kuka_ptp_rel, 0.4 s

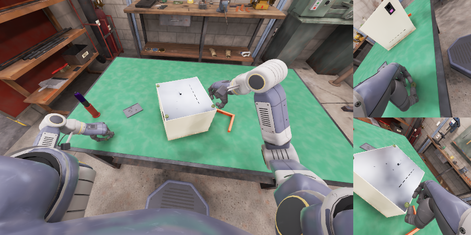R joints 29 54 -42 109 45 -103 12, 485 -115 987, 0 0 -100, 87 50 0, 13, tips 18 27 107, 17 67 108, 7 44 74, -10 40 66, -22 39 59. L joints 102 52 -84 81 89 -85 -85, 340 435 766, 0 -1 -100, -50 86 0, 4, tips 18 -32 106, 18 -58 107, 6 -44 66, -10 -41 59, -22 -41 53. Torso joints 530. Base. Camera 105 10 1380, 57 7 -82, 13 -99 0

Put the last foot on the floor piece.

R: GRIP(13.1)
L: PTP_REL {A1 0.02, A2 0.57, A3 0.68, A4 0.94, A5 0.38, A6 -0.79, A7 0.99}
L: GRIP(1.7)
L: SET_thumb({thumb_x 0.0, thumb_y -1.9, thumb_z -0.5})
L: SET_middle({middle_x 0.0, middle_y 0.2, middle_z 1.0})
L: SET_ring({ring_x 0.2, ring_y 0.2, ring_z 2.1})
L: SET_little({little_x 0.7, little_y 1.0, little_z 1.2})
